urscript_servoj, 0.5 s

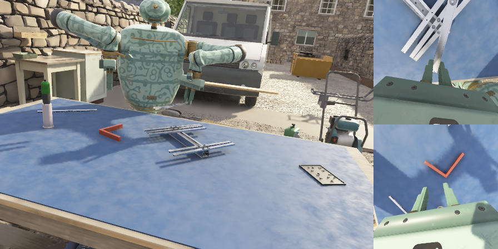R joints 131 47 -119 110 -101 91 -59, 481 -231 209, 1 0 -100, 100 -4 1, 38. L joints 105 40 -99 108 -112 90 -2, 480 133 148, -1 -14 -99, -68 -72 11, 14. Torso joints 255. Base. Camera 1743 -206 457, -92 25 -31, 23 97 9
servoj([2.2787, 0.8171, -2.0795, 1.9252, -1.7664, 1.5961, -1.0215]) # right
rq_move(167) # right
servoj([1.8399, 0.6924, -1.7219, 1.8907, -1.9541, 1.5786, -0.0361]) # left
rq_move(223) # left
set_torso([0.255])
set_base([0.000, 0.000, 0.0000])

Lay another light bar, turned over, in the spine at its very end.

servoj([2.2684, 0.8116, -2.0814, 1.9216, -1.7673, 1.5914, -1.0202]) # right
servoj([1.8121, 0.7111, -1.9171, 1.9188, -2.0758, 1.4886, -0.4545]) # left
rq_move(255) # left
set_torso([0.258])
set_base([0.000, 0.000, 0.0001])
